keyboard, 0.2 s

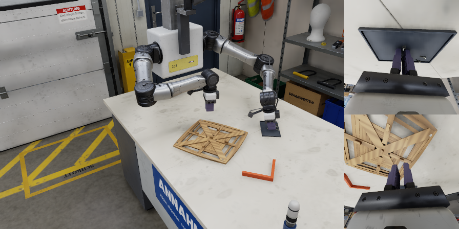R 151 742 1310, 0 100 0, -5 0 100, 13. L 489 874 1300, 21 97 -7, 33 0 94, 7. Base. Camera 896, -3 51 86, 100 6 0

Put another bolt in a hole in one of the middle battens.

L> f2 s1
